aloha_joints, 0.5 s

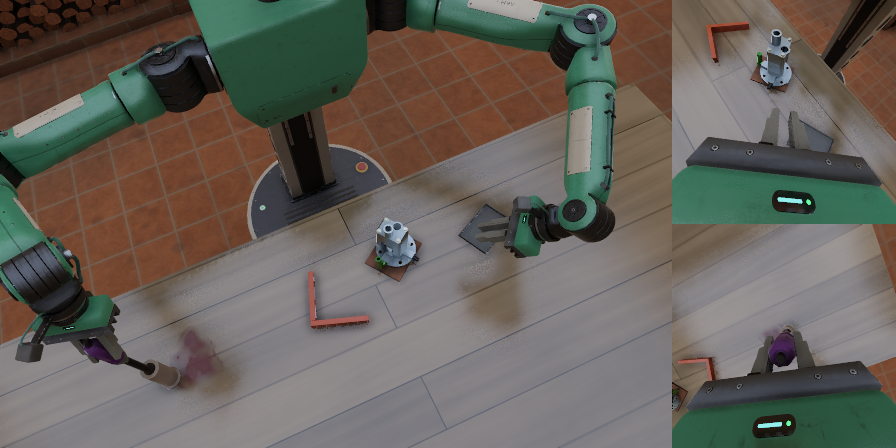R joints 94 82 -78 107 -98 89 -141, 550 -528 274, 34 -8 -93, -25 -97 -1, 28. L joints 91 44 -101 79 137 -89 -103, 584 216 159, -49 -52 -70, -73 69 0, 15. Torso joints 563. Camera 897 -158 1062, -45 10 -88, 39 92 -9
[1.596, 0.776, -1.757, 1.385, 2.398, -1.560, -1.796, 0.13, 1.637, 1.436, -1.355, 1.868, -1.707, 1.550, -2.468, 0.25, 0.563]

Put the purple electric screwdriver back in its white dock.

[1.596, 0.776, -1.757, 1.385, 2.398, -1.559, -1.796, 0.13, 1.626, 1.436, -1.359, 1.870, -1.714, 1.537, -2.464, 0.00, 0.563]
